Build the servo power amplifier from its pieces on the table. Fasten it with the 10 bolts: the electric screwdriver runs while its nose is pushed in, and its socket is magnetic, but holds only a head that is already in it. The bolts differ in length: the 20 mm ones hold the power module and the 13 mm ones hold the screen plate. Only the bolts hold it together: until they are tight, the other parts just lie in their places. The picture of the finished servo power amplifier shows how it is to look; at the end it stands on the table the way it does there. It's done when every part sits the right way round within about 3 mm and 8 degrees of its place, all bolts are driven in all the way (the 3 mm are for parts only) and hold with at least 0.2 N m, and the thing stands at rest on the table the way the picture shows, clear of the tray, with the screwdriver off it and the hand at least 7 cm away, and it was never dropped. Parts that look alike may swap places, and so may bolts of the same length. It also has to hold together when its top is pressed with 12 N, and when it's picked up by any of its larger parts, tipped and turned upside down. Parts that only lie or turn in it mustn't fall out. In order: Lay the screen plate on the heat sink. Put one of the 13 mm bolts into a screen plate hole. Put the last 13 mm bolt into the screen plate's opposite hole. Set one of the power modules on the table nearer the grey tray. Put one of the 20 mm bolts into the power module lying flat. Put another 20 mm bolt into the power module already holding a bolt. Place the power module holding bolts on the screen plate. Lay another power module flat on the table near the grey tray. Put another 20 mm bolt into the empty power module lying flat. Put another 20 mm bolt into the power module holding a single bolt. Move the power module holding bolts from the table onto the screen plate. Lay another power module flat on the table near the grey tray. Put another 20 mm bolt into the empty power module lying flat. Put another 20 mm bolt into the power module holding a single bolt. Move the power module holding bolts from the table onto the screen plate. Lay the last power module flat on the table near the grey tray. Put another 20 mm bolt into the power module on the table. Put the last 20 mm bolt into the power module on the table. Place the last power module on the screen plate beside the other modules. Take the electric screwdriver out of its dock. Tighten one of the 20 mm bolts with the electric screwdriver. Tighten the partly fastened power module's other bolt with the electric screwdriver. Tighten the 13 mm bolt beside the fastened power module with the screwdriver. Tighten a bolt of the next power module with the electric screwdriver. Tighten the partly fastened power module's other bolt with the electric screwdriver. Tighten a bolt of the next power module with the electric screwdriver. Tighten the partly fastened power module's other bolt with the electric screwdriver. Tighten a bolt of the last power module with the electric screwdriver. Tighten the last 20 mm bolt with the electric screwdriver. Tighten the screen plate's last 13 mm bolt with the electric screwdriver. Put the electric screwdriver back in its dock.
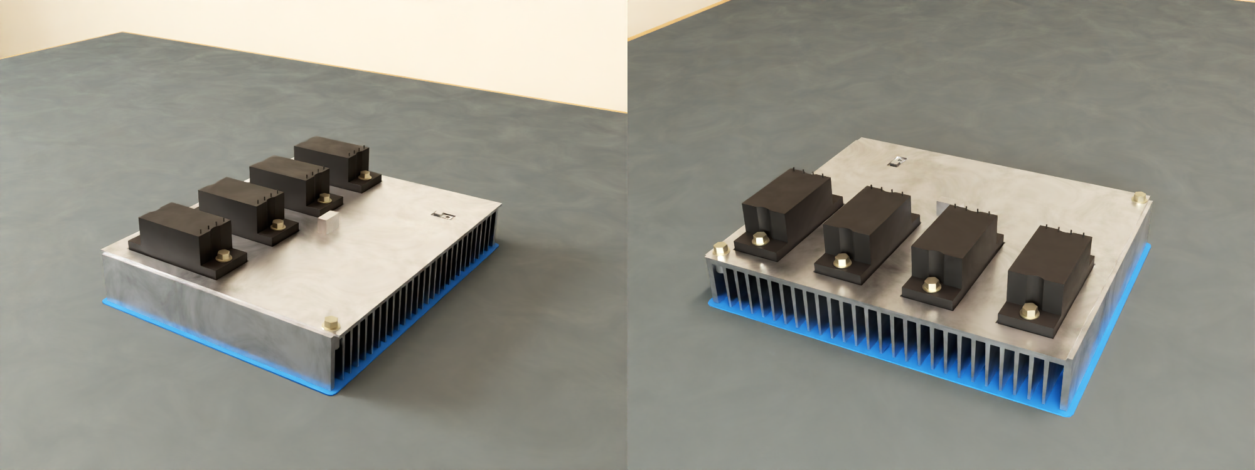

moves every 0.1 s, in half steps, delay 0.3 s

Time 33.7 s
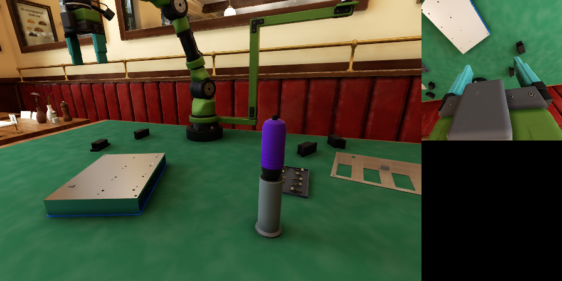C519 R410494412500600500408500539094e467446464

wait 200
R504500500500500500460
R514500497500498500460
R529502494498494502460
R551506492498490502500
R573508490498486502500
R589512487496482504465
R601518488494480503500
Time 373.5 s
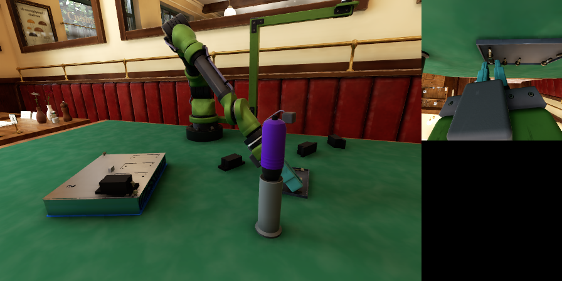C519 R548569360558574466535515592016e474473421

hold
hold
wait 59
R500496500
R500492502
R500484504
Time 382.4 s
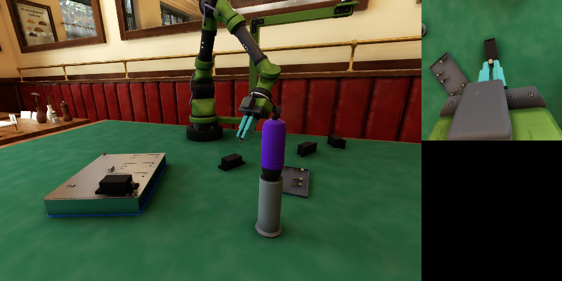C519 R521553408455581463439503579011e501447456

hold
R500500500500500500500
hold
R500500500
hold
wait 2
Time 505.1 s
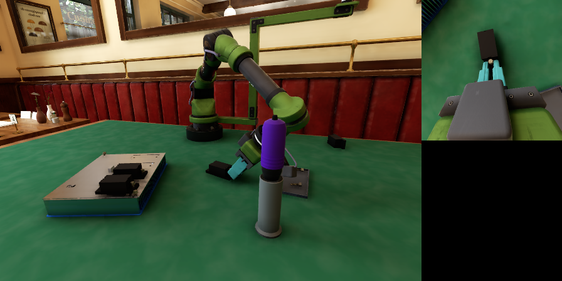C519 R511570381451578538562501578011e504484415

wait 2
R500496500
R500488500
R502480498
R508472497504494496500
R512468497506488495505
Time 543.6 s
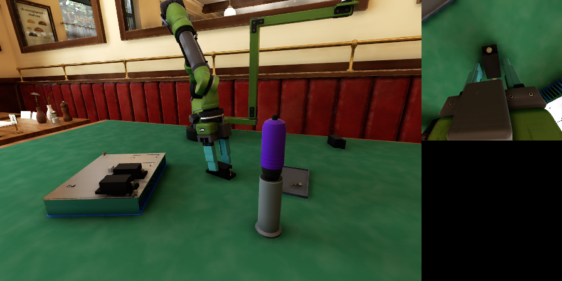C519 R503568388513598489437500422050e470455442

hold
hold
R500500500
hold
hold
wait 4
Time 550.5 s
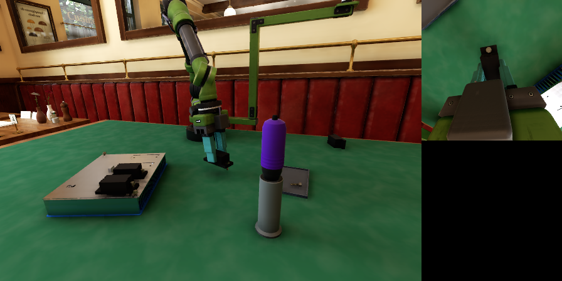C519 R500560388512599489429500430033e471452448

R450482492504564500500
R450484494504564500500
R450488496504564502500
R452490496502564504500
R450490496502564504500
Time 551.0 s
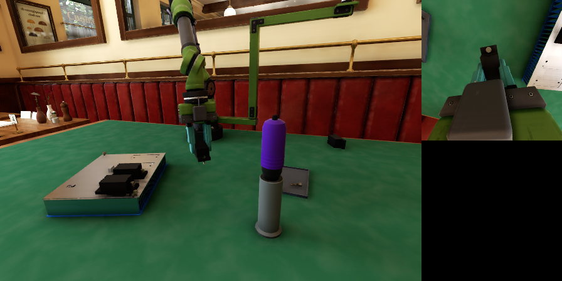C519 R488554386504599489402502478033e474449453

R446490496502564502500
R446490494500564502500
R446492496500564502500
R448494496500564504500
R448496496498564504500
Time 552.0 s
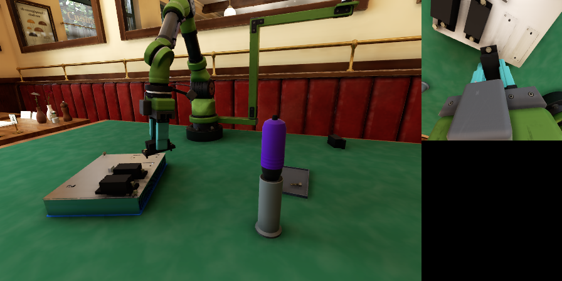C519 R459550384488599495447498585033e475449451

R466516499496538504500
R476518500498524502500
R488516499500512502500
R496510500
R500504500
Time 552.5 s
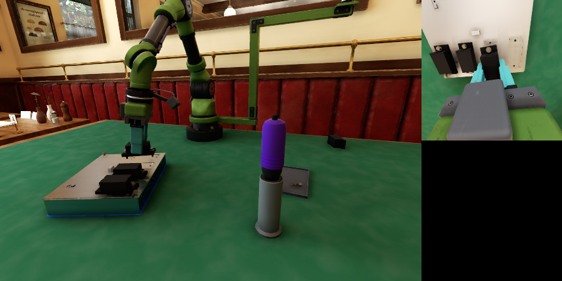C519 R447552384483599500495499600033e473452446

hold
hold
hold
hold
hold
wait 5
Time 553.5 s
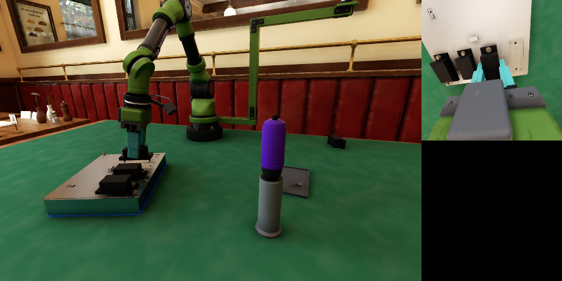C519 R445554384482598500500500600033e472453445

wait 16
R500504500
R500508500500502498500
R500512502
R500514500
R500514500
R500514500
R500512500
R500508500
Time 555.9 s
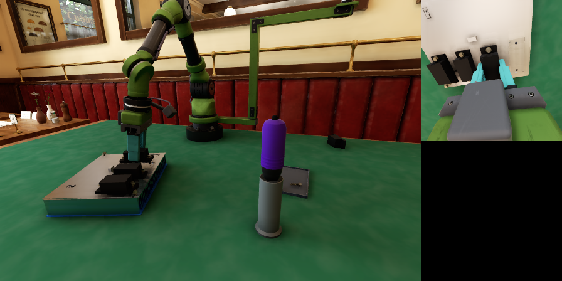C519 R445557384483599501501499600033e472454443

hold
hold
hold
hold
hold
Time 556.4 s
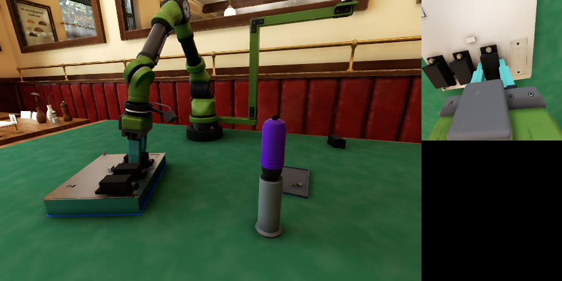C519 R445560384483599501501499600033e471455442

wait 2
R500500500
R500502500
R500506500
R500506500
R500506500
R500508500
R500508502
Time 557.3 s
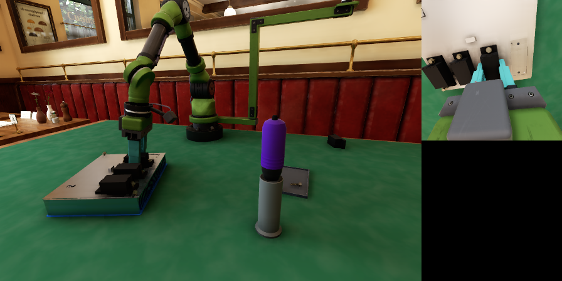C519 R445560384483599501501500600033e471455442

hold
R500508502
hold
hold
hold
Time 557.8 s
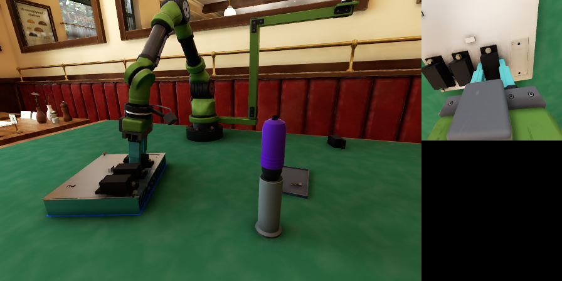C519 R445561384483599501501500600033e471455442

hold
hold
hold
hold
hold
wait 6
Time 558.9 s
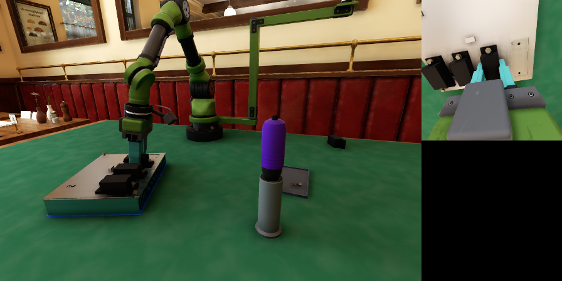C519 R445561384483599501501500600033e471455442

hold
hold
hold
hold
hold
hold
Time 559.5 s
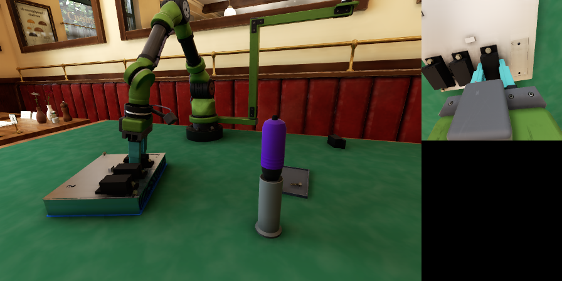C519 R445561384483599501501500600033e471455442

hold
hold
hold
hold
hold
hold
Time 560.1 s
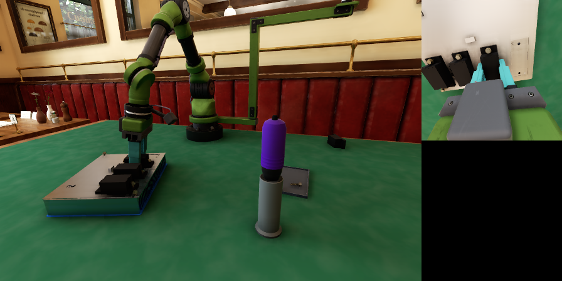C519 R445561384483599501501500600033e471455442

hold
hold
hold
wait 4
R500508502500500500500
hold
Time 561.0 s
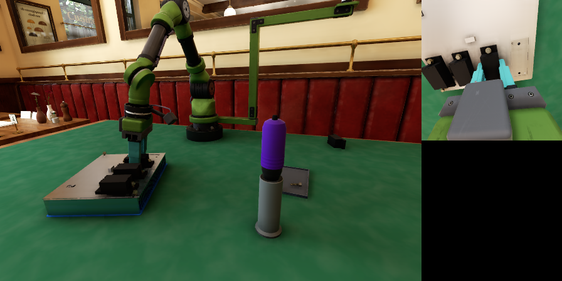C519 R445561384483599500501500600033e471455442

hold
hold
hold
hold
hold
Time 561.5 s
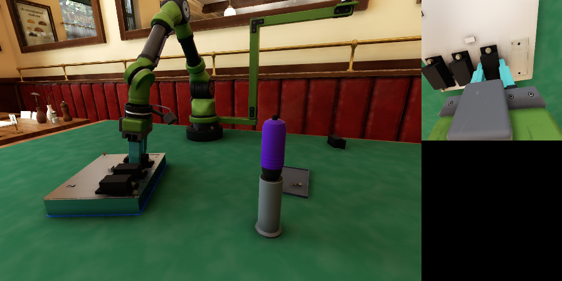C519 R445561384483599500501500600033e471455442

hold
hold
hold
hold
hold
hold
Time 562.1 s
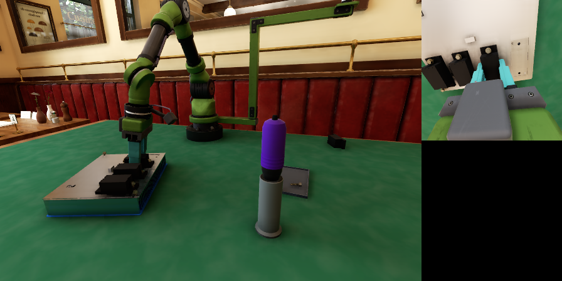C519 R445561384483599500501500600033e471455442

hold
hold
hold
hold
hold
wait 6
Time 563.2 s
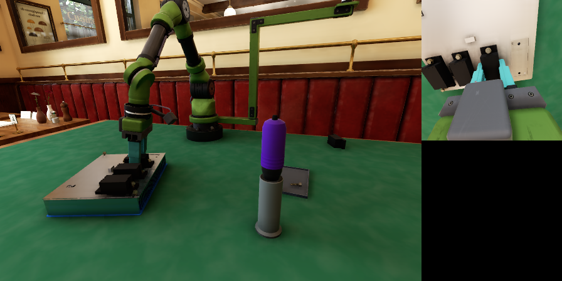C519 R445561384483599500501500600033e471455442

hold
hold
hold
hold
R500508502500500500515
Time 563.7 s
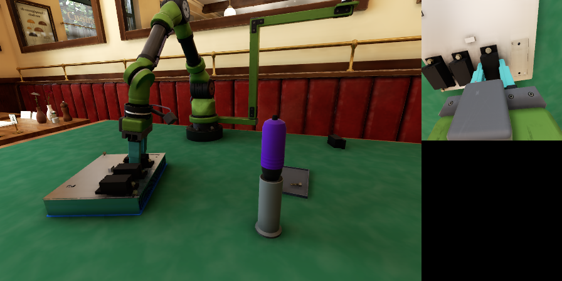C519 R445561384483599500501500600033e471455442

R500508502500500500511
hold
hold
hold
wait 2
R500496500
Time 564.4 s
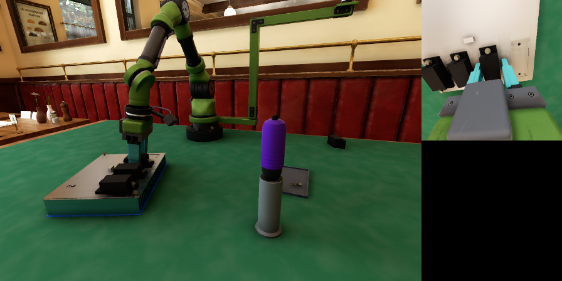C519 R445562384483599500501500600044e471455441

R500494500
R500486500
R500478500
R500468500
R500462500
R510462499500494502500
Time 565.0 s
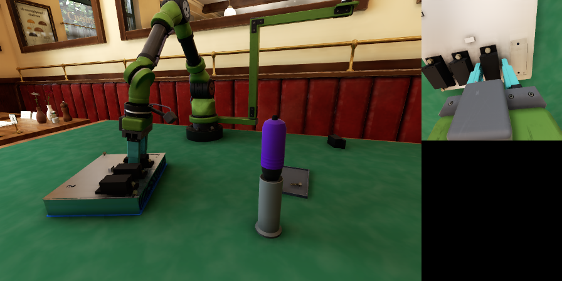C519 R445560384483599500501500600044e471455442

R526464496500486504528
R549470494500474506500
R571476492497464508500
R587482491497454510500
R595486494497448512500
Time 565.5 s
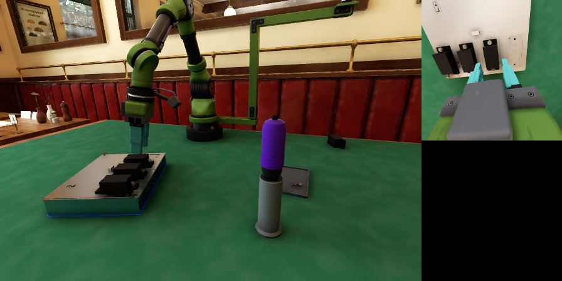C519 R449550383481598498493500600044e474451447

R601492494495446512500
R603496496495446510500
R602500498495444510500
R604502500493442507500
R606502503494444505500
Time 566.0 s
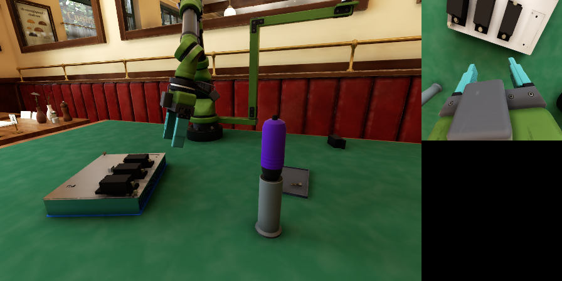C519 R474546381475596484449501586072e483447454

R608502507494444505500
R607502513492442505500
R605502517492442505500
R605502521494442503500
R604502525494444502500
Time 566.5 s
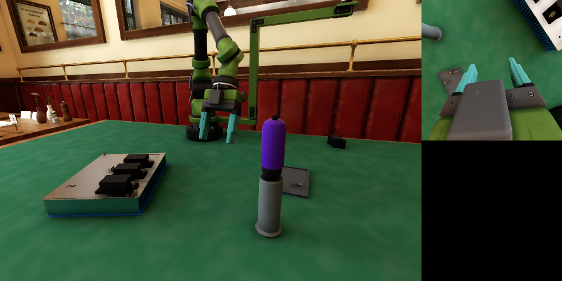C519 R503546383482592467412500547072e489445458

R602506528492444501500
R602508530492444499500
R599508536492444497500
R599506540492444497500
R599508544492444497500
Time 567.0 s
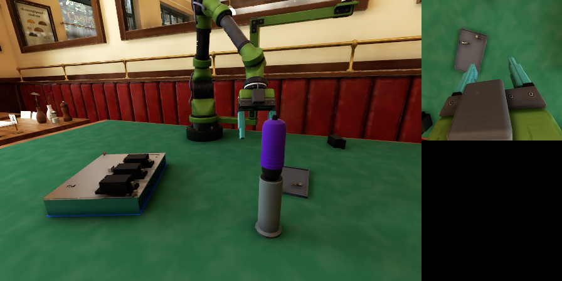C519 R532547389501589455400498494072e494445461

R600510548492446495500
R598512552493448493500
R596512554493448491500e521508484
R582512551495454492500
R569510544497464494500
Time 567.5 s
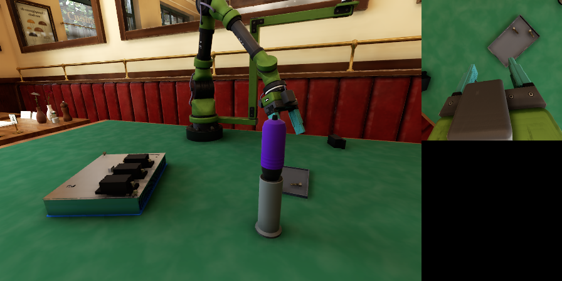C519 R559550401528585455416498445072e498446460

R559510541497468494500
R559512543497468494500
R564514551497464492500
R572512558495460490500
R577508566495458488500e502538430
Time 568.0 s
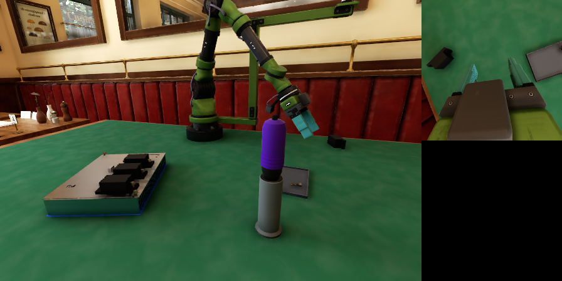C519 R579553414548581466443500418072e505448457

R578512575495456486500
R569514568497460486500
R556512555499466490500e518544451
R537510539499476492500
R522508526498486494500
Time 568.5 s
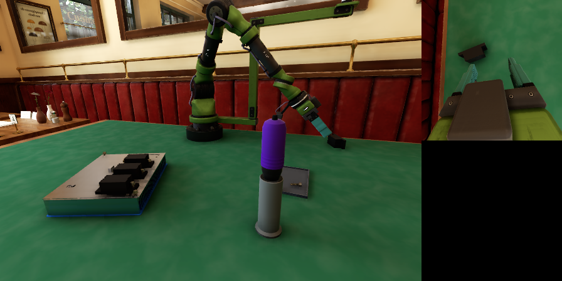C519 R599557432565574486478500402072e507457440

hold
R504502502500498500500
R500500500
hold
hold
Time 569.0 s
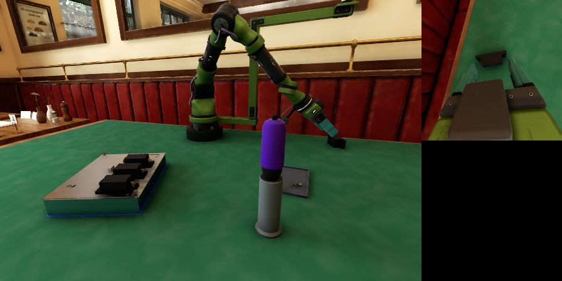C519 R606559440571571495494500400072e510465431

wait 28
R502506500e506502500
R506516500
R510526499
R512534499
R514534499e514542471
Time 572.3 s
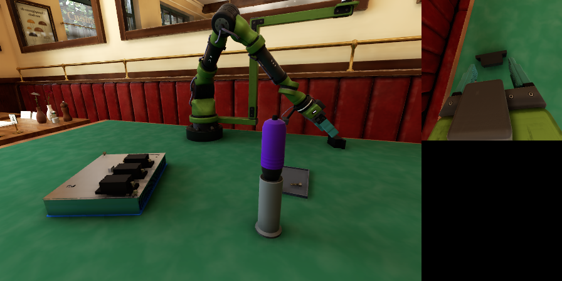C519 R607560440571571496494500400072e510465432

R514528499
R512520499
R510514499
R508508501
R506504500
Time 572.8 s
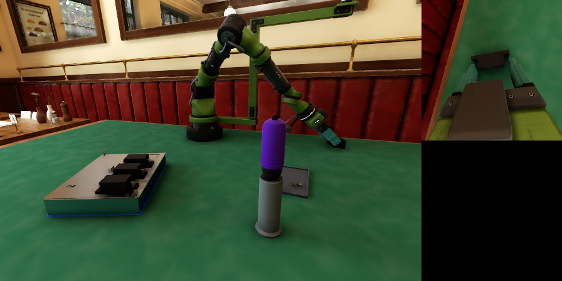C519 R610568440571571496494500400072e515474426

R502502500
hold
hold
R500500500
hold
hold
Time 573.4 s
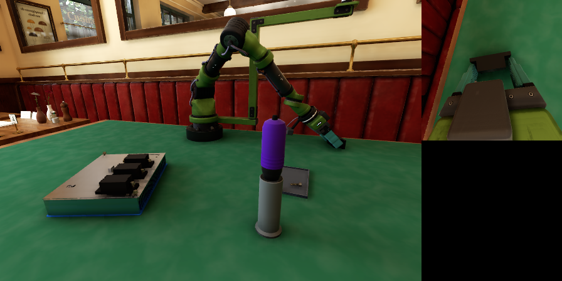C519 R612570440571571496494500400072e517477425

hold
hold
hold
hold
hold
hold
hold
hold
hold
hold
hold
hold
R500500500500500500460
R500500500500500500460
R500500500500500500460
hold
hold
R500500500500500500460
R500500500500500500490
R500500500500500500490
R500500500500500500490
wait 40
R500498500
R500496500
R500488500
R496480498500500502500
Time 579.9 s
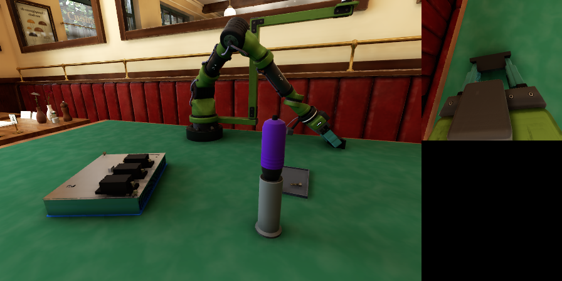C519 R612570440571571496494500400057e517477425

R485474491497504508500
R470472479495508516500
R468478479495510516500
R475488484497508512500
R481496488497506510500
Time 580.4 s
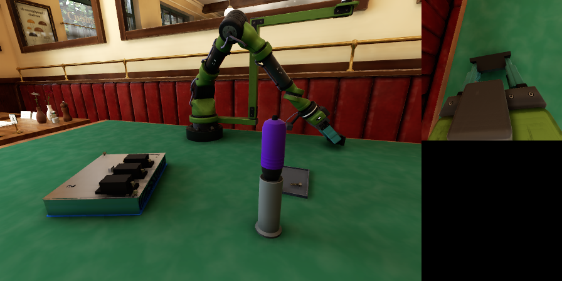C519 R609565438567574493492498400057e516471429

R483496489497504510500
R483494489497504510500
R485492487497506508500
R485492489497506508500
R483496489499506510500
